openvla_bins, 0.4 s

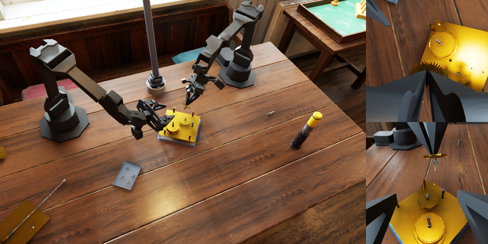R -61 -40 1079, 68 -12 73, 60 66 -45, 60. L 22 -79 1104, -34 83 44, -12 -50 86, 2. Camera 1001, 7 -62 -78

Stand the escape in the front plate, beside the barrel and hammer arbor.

128 128 128 128 128 128 233 100 125 124 120 90 130 0
